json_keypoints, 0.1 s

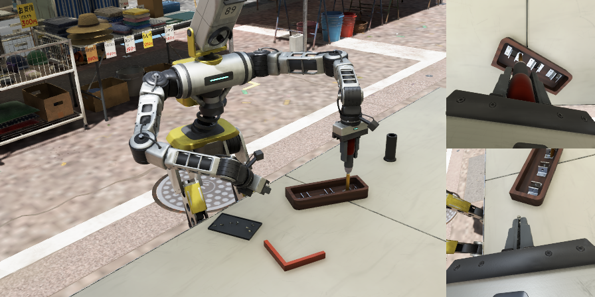R 481 -49 94, -19 73 -66, 96 27 2, 2. L 547 238 159, 1 0 -100, -1 -100 0, 35. Base. Camera 1668 -807 930, -80 41 -43, 48 87 -6
{"right": {"points": [503.1, -136.0, 173.6, 470.1, -51.7, 94.1, 491.4, -45.8, 94.5]}, "left": {"points": [546.5, 238.0, 278.8, 547.0, 211.0, 158.7, 547.7, 265.6, 158.9]}, "base": [0.0, 0.0, 0.000]}

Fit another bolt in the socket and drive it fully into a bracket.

{"right": {"points": [503.8, -129.5, 170.3, 469.1, -41.3, 95.7, 492.4, -35.1, 96.0]}, "left": {"points": [546.5, 238.4, 273.1, 546.7, 216.1, 153.1, 547.4, 260.7, 153.1]}}
